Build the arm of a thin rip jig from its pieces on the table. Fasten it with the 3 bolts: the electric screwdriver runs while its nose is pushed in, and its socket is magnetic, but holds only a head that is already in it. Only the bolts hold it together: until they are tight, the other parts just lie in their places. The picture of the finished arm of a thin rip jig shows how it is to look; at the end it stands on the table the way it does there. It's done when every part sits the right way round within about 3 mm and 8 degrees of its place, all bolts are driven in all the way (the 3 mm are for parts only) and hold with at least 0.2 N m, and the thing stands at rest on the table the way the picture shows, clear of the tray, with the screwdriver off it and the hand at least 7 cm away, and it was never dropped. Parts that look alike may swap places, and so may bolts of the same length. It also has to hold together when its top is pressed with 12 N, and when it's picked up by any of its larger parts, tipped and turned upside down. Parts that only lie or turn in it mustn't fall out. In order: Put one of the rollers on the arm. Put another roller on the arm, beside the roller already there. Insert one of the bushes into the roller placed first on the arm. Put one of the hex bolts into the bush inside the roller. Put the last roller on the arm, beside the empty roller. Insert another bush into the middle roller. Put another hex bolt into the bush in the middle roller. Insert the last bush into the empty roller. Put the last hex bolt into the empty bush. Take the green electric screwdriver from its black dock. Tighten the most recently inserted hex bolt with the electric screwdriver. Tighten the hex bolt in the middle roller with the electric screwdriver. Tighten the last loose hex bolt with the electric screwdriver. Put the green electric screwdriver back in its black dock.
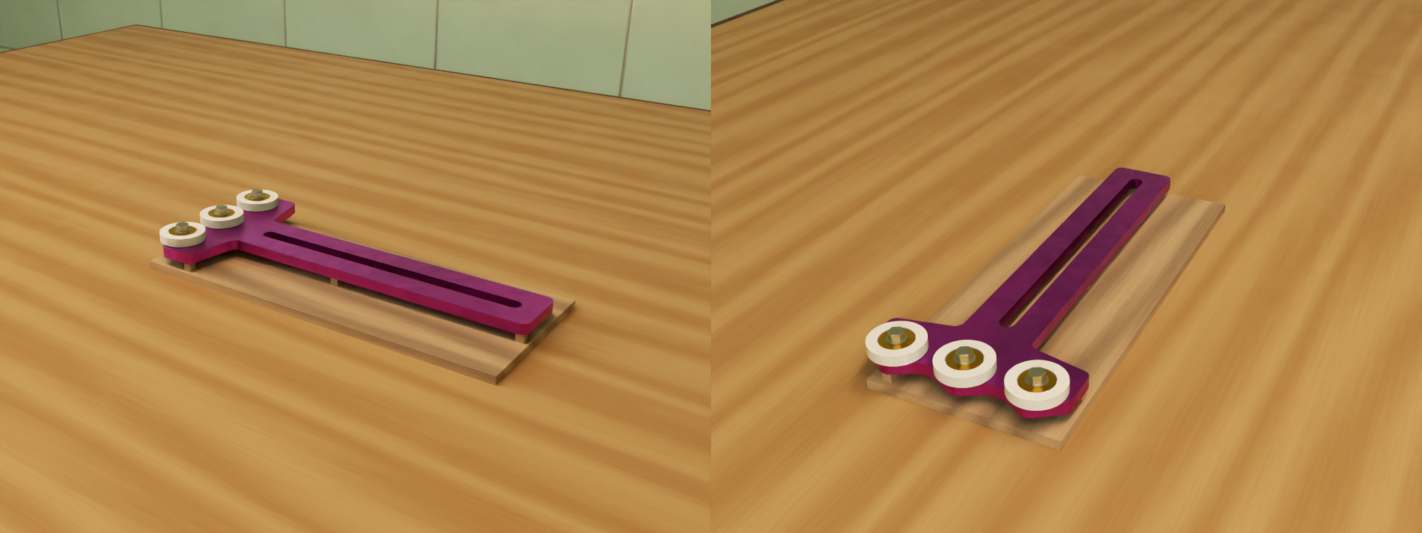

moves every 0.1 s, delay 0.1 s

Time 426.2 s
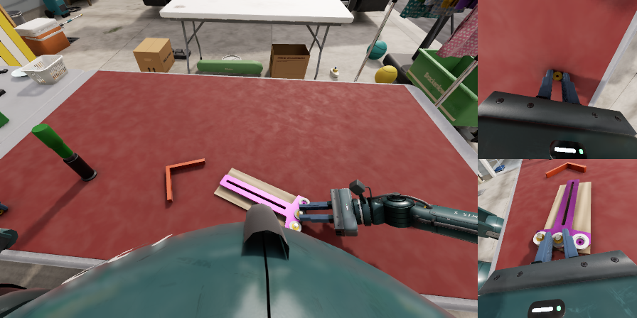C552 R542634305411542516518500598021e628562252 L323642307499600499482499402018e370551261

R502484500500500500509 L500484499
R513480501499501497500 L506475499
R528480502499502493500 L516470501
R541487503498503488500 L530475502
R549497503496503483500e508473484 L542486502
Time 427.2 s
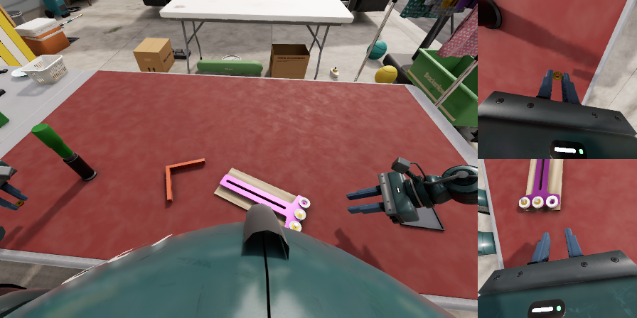C552 R577626308438576517527500596030e634544239 L352628308498600500482500402018e366539243

R557505506493505478500 L552501501
R556504507493504479500 L552501501
R555503507492504479500e499494511 L553500501
R555502506492505479500 L553499500
R555503504492504479500 L553499499
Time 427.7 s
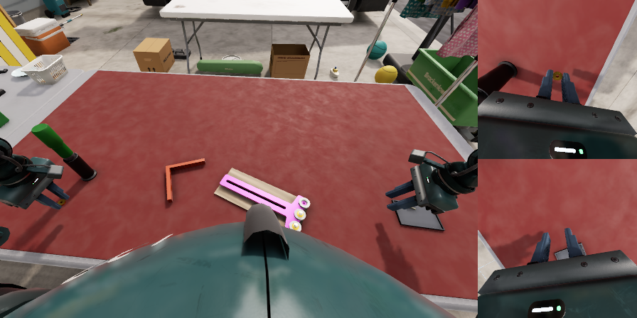C552 R607629310473596510536500593030e634542239 L381628309499600500482500402018e366539244

R544507502493503483500 L551500500
R532512502495502488500 L550500501
R518515502497501493500 L550499501
R506515502 L550498501
R501510500 L550498501
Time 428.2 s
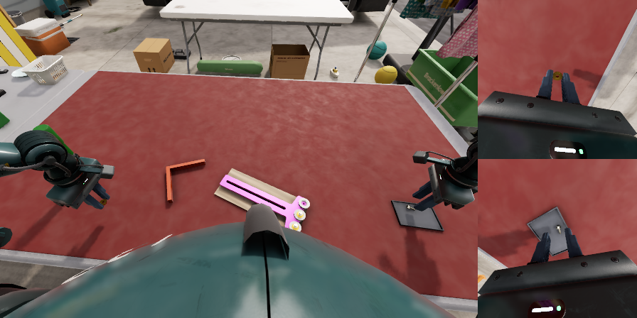C552 R628633312499600500541500591030e633543246 L409628309499600500482500402018e367545254

R500504500 L550499501e511514534
Re499497503 L551499501
L550498503e519516538
R499500500500500500500e499497503 L552500502
R500501499 L551502502e526522538
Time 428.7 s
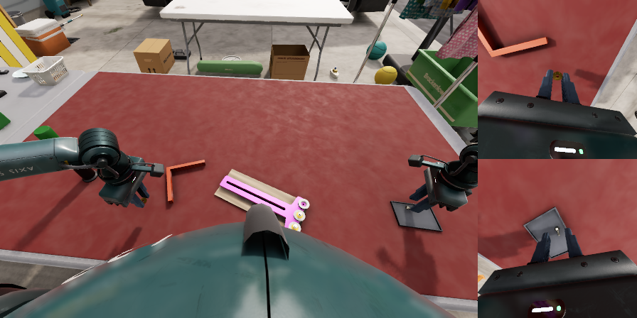C552 R628637312500600500541500591030e633544247 L437628311499600500482500402018e375553273

Re500498502 L551499503
L552499502
L552497502
L552500500
L551499501
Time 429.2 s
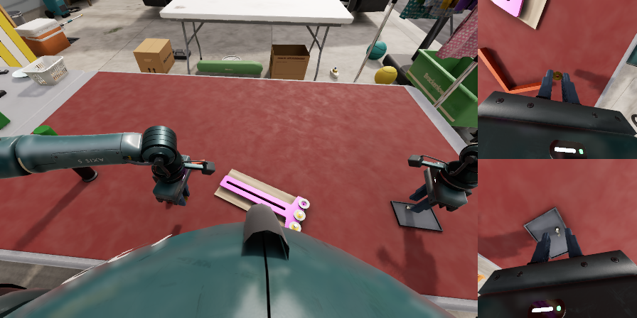C552 R628637312500600500541500591030e633543247 L465628312499600500482500402018e393563293

L550499501
L551499501
L552499502
L551498502
L550498501
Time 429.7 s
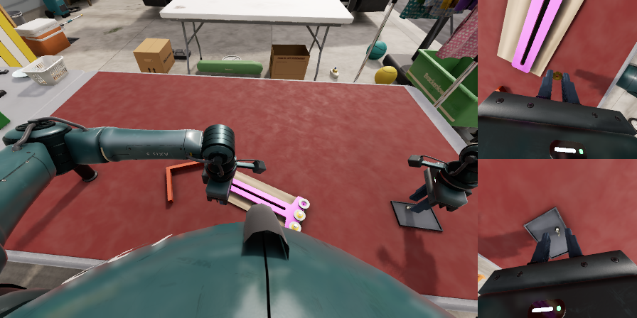C552 R628637312500600500541500591030e633543247 L493628312499600500482500402018e418569307

L551498500
L552499500
L551499501
L551499501
L550499501
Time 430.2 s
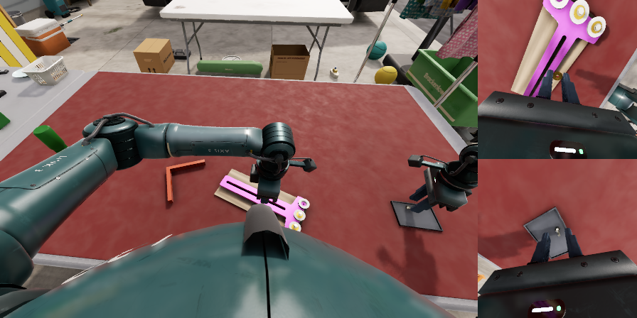C552 R628637312500600500541500591030e633543247 L521627313499600500482500402018e445570311

L549499501
L543500501
L536501502
L524505502
L512508501
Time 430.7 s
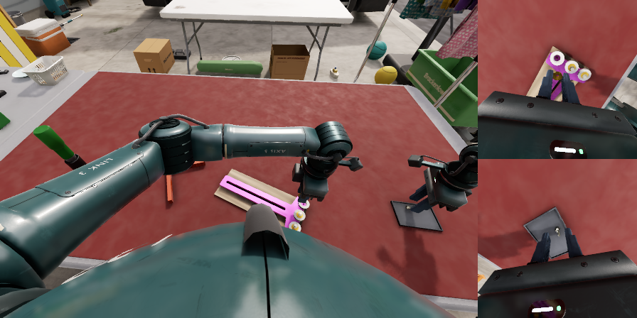C552 R628637312500600500541500591030e633543247 L545627313499600500482500402018e470568307

L505508501
hold
hold
hold
hold
hold
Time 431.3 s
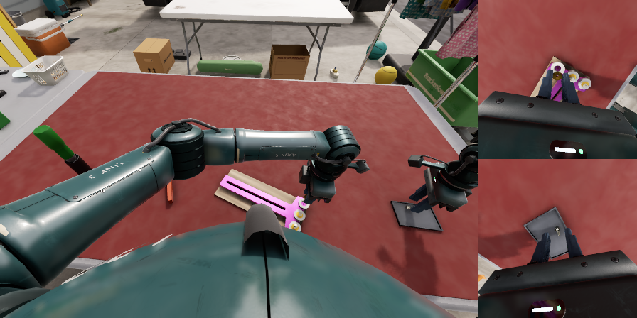C552 R628637312500600500541500591030e633543247 L549629314500600500482500402018e474569305

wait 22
L499504500
L499512499
L499516499
L499514499
L499509500
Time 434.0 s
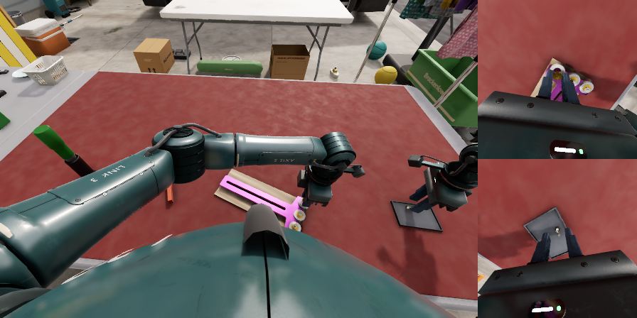C552 R628637312500600500541500591030e633543247 L548634313500600500482500402018e474570304

L500505500
L500503500
L500503500
L500503500
L500503500
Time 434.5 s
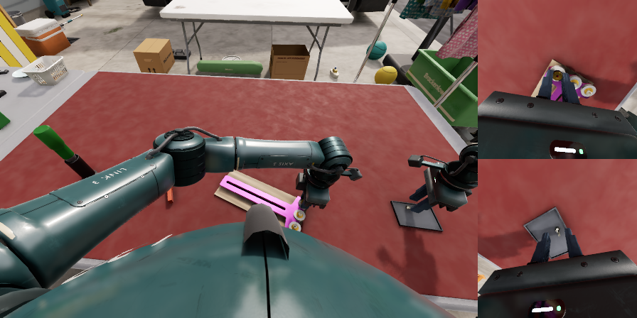C552 R628637312500600500541500591030e633543247 L548637314500600500482500402018e474572303

hold
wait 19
L500501500
L500502500
hold
hold
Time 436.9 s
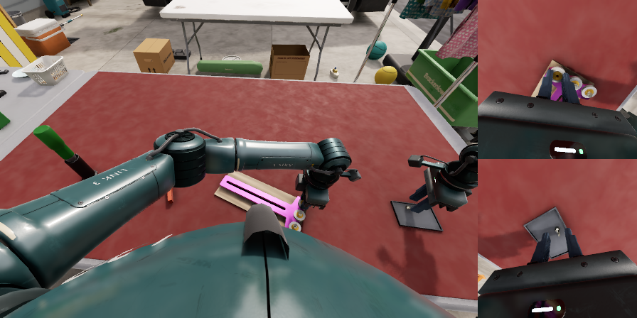C552 R628637312500600500541500591030e633543247 L548638314500600500482500402018e474572303

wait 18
L500500500
hold
L500499500500499500515
L500499500500499500506
L500500500500500500500
hold
hold
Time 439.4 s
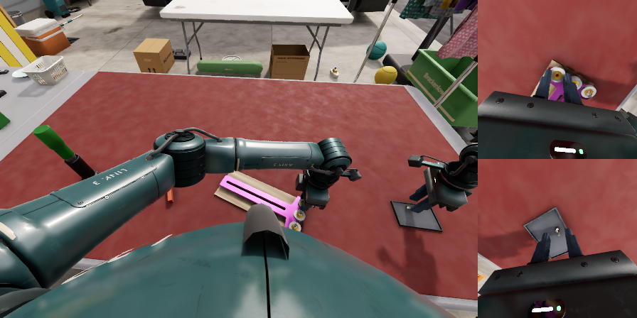C552 R628637312500600500541500591030e633543247 L548638313500600500482500402024e474572303

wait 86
R500501500500500500485
R500505500500501500500
R500509500
R500510500500501500500
R500509500
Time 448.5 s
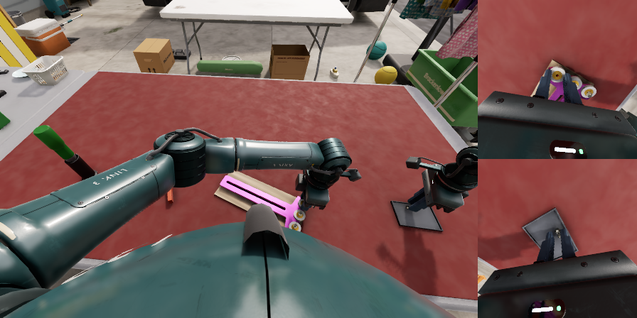C552 R628639312500600500542500591015e632544248 L548638313500600500482500402024e474572303

R499506501
hold
R500500500
hold
hold
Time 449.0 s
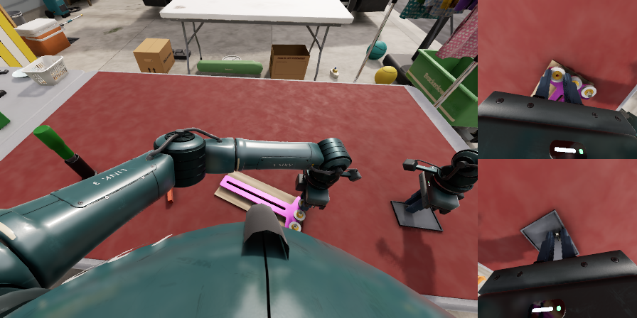C552 R628641312500600500542500591015e632545250 L548638313500600500482500402024e474572303

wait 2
R500502500
R500503500
R500503501
R500502501
R500502500
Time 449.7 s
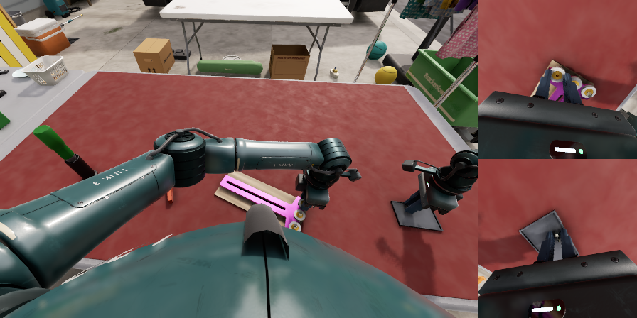C552 R628642312500600500542500591014e632545250 L548638313500600500482500402024e474572303

R500500500
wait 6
R500500500500500500485
hold
hold
hold
hold
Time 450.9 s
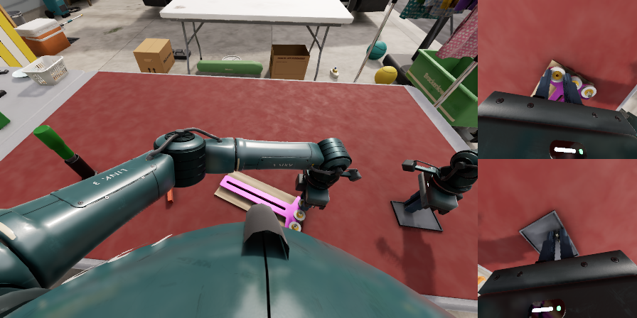C552 R628642312500600500542500591011e632545250 L548638313500600500482500402024e474572303

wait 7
R499499497
R499498494
R499500493
R499502494
R500502496
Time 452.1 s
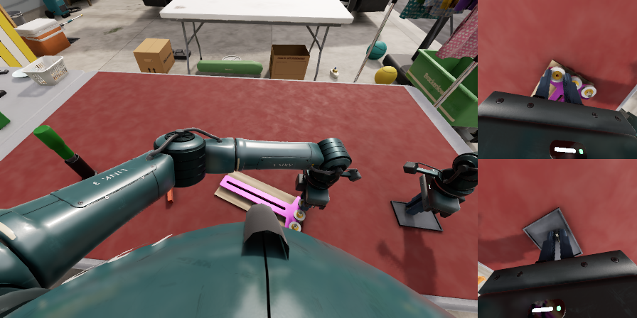C552 R627642310500600500542500591011e632545248 L548638313500600500482500402024e474572303

R500501498500500500514
R500501499500500500511
hold
hold
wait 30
R500500500499500498493
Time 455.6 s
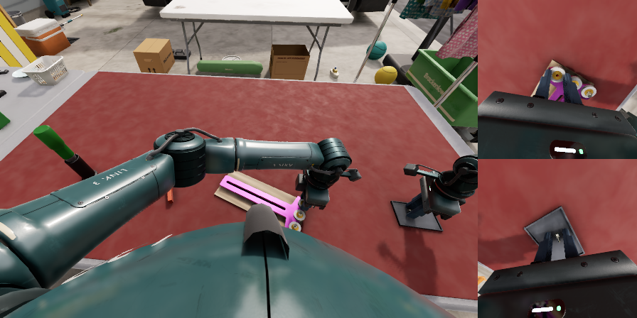C552 R627642309500600500542500591022e633545247 L548638313500600500482500402024e474572303

R499499501497501495500
R498499501496501491500
R497499501495501488500
R498500502494500488500
R499500502495500491500
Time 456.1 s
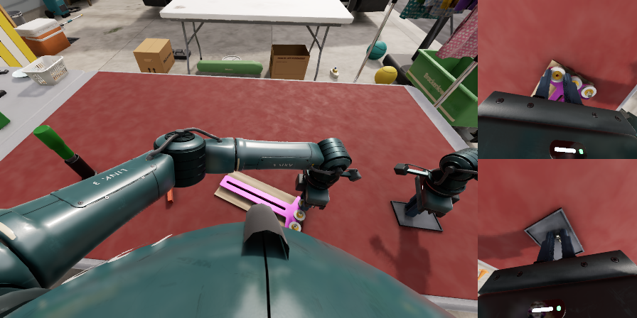C552 R627642309512599494543500590015e631545252 L548638313500600500482500402024e474572303

R499501501497501494500
R500503500
R500503500499500499500
R500502499
hold
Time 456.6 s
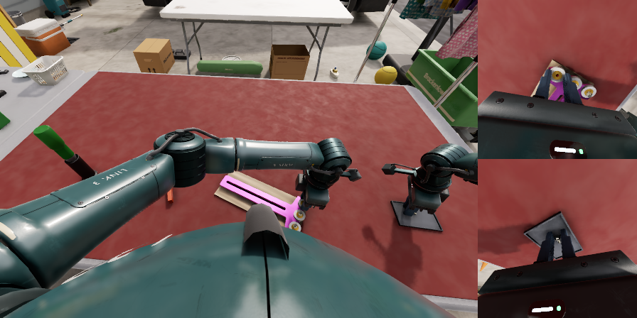C552 R626643310522597489544500590015e629545257 L548638313500600500482500402024e474572303

R500502499
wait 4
R500501499
hold
hold
R500501499500500500485
hold
hold
hold
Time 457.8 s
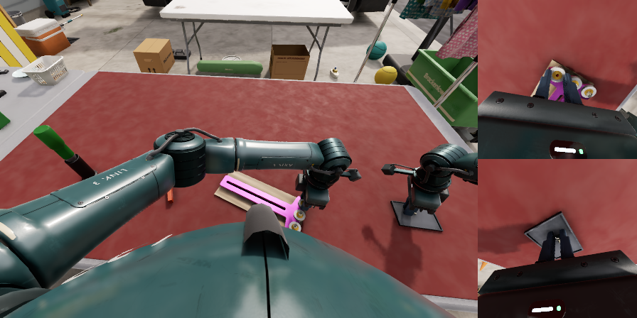C552 R626643310522597489544500590011e630545257 L548638313500600500482500402024e474572303

hold
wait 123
R500495500 L500494500
R500485500 L500485500500500500540
R493475501502499504500 L490479502500500500540
R482470502505498510500 L474478504500500500540
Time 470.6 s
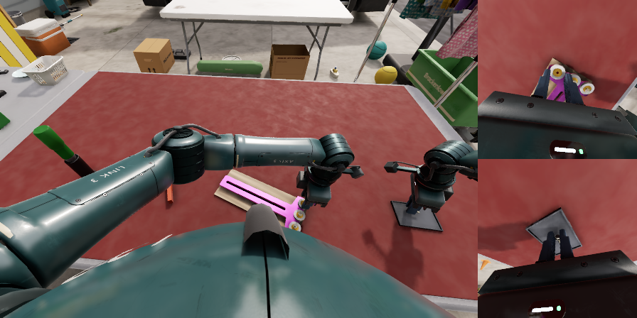C552 R626638310522597489544500590011e630544256 L548633313500600500482500402032e473571304

R468474502508496518500 L460480507500500500533
R454485502510495525500 L452484508
R448493502511494528500 L451486508
R446495503511494530500 L451486508
R447494503511494531500 L451486508
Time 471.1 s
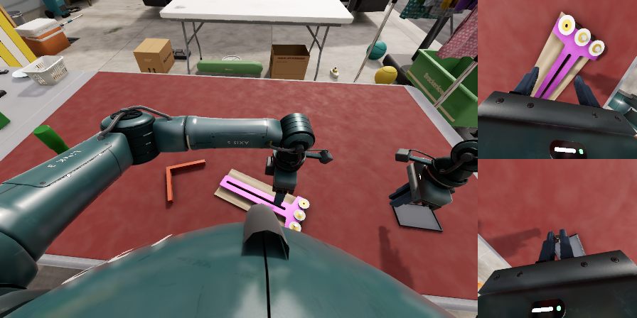C552 R604629311482598506535501594011e634543243 L525624317500600501482501402070e452567312

R447493502511494532500 L450487508
R448492500510494531500e500504499 L451487508
R448492499509494531500 L452486509e455493494
R449492500508494531500 L452485510
R451493501507495530500 L451486509
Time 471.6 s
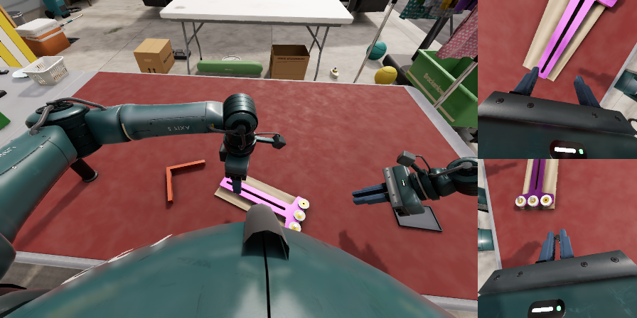C552 R576625311430570516524501597011e634546241 L498616322500600501482501402070e426563311

R458501501505496524500 L451486509
R469512499503497516500 L451487508
R481517499502498508500 L450487507
R490516500501500503500e495510511 L449486507
R496510501 L449486506
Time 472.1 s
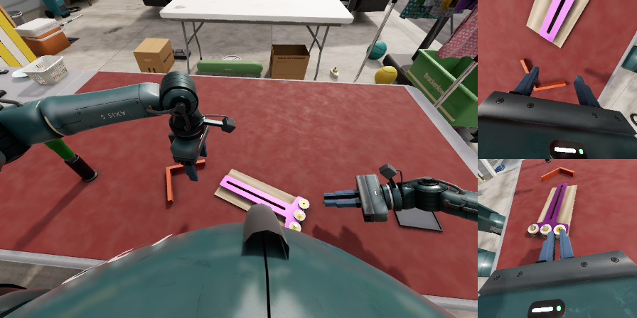C552 R559628311411543516518501598011e631556249 L471608326500600501482501402070e401557302

R499505500 L450486507
L451486508
L453486509
L453486509
L452485509
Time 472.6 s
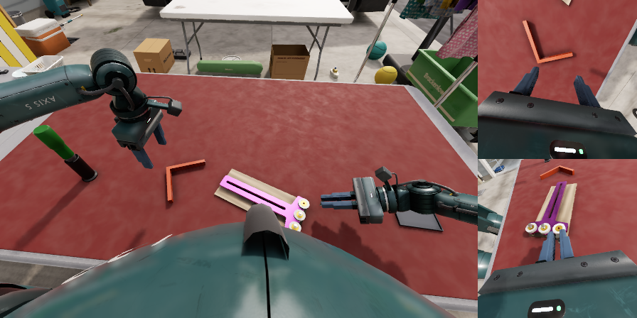C552 R558630311411543516518501598011e630557250 L444600330500600500482500402070e384550288

L451485509
L452486510
L451487509
L451486508
L452485508
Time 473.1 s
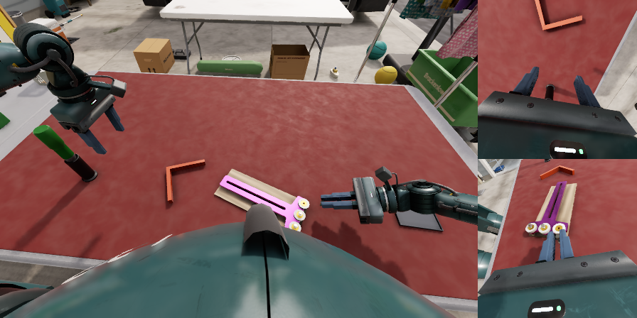C552 R558630311411543516518501598011e630557250 L417592335500600500482500402070e375546275

L452485508
L452485508
L452485509
L452485509
L453487508
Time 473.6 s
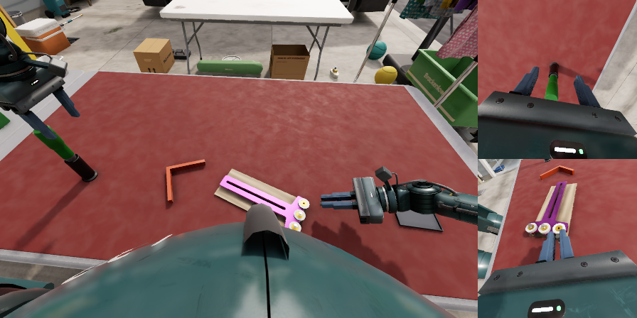C552 R558630311411543516518501598011e630557250 L391584339500600500482500402070e372543268

L458490506e500494501
L465493506
L477500504
L488508502
L496509500
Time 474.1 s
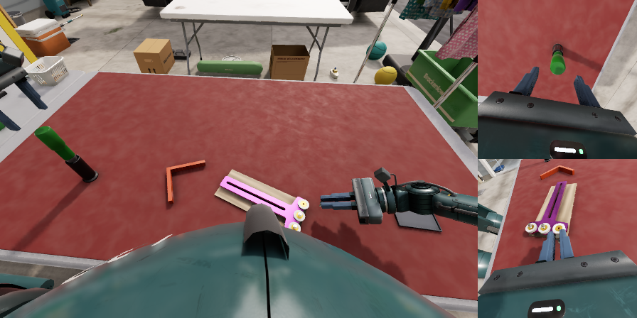C552 R558631311411543516518501598011e630558251 L372582342499600500482500402070e372542269

hold
hold
hold
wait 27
R498500501
R490500503
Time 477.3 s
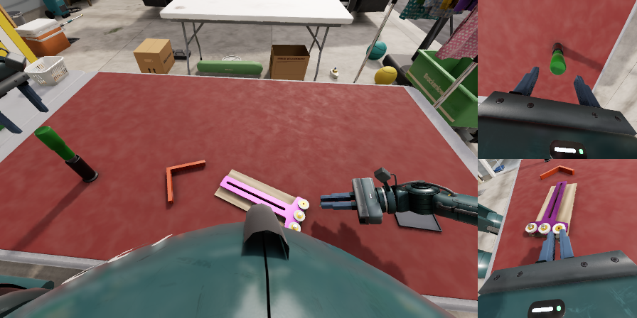C552 R558631311411543516518501598011e630558251 L372584342499600500482500402070e372542268

R482500504
R478501505
R479501505
R485501503
R492502501
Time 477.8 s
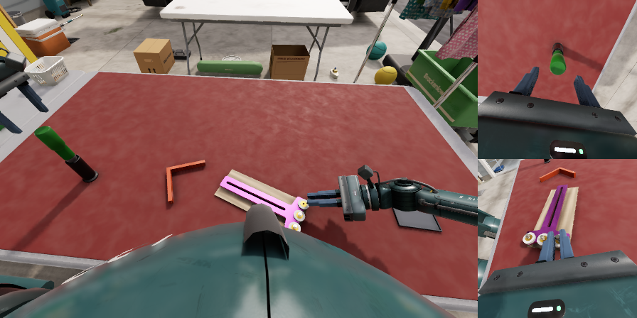C552 R548631313411543516518501598011e628560255 L372584342499600500482500402070e372542268

R497503501
R499503501
R500502500
R500502500
R500503500
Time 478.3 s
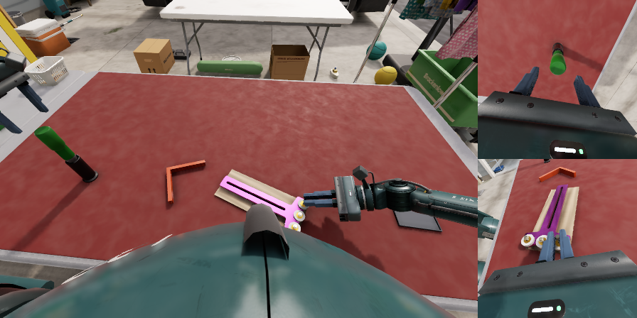C552 R547633314411543516518501598011e627561256 L372584342499600500482500402070e372542268

R500503500
hold
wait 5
R500501500
R500502500
R500504500
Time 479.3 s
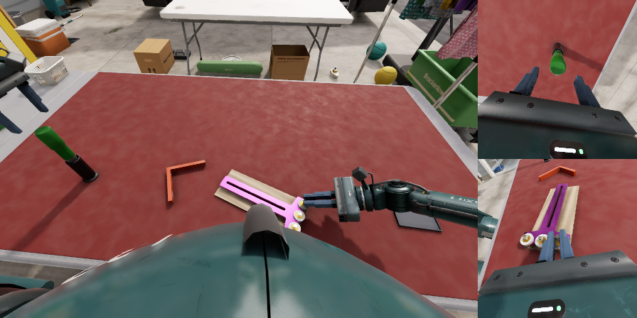C552 R547634314411543516518501598011e627562256 L372584342499600500482500402070e372542268

R501504500
R500504500
R500504500
R500503500
hold
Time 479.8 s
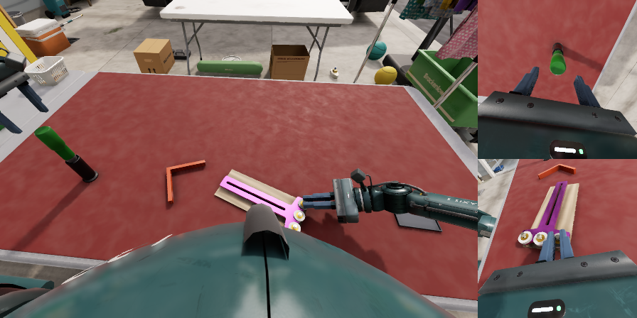C552 R547636314411543516518501598011e626563257 L372584342499600500482500402070e372542268

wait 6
R501502500
hold
hold
R500502501
hold
hold
R499501501
R499501500
hold
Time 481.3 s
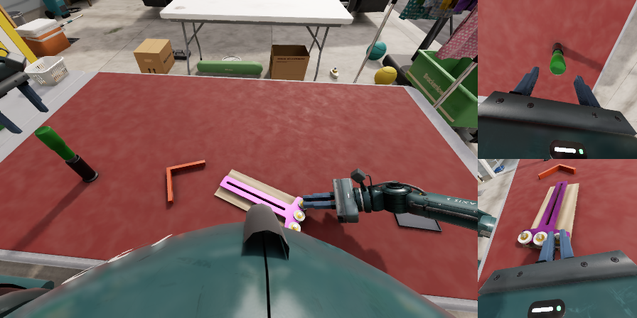C552 R547636314411543516518501598011e626563257 L372584342499600500482500402070e372542268

R499502499
hold
R500502499
hold
hold
R500502500
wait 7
R500502500500500499515
R500501500500500499510
R500500500
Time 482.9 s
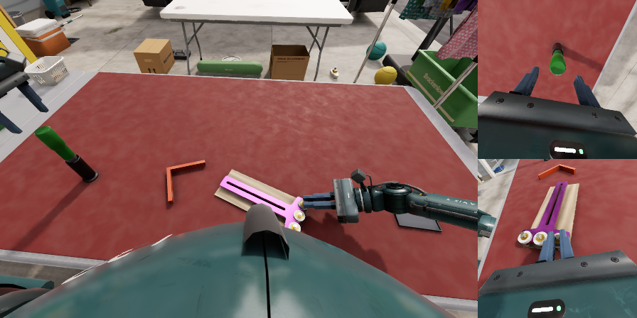C552 R547636314411543516518500598012e626563257 L372584342499600500482500402070e372542268

hold
hold
hold
hold
hold
